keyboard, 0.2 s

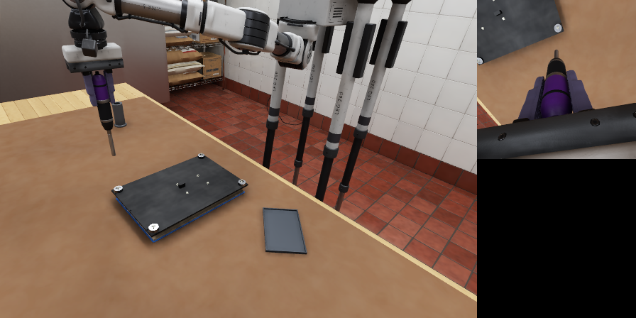R -312 256 660, 0 100 0, -81 0 -59, 29. Base. Camera 529, 3 52 85, 100 -6 0

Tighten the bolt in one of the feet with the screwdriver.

> d10 f26 s32 q3 x29
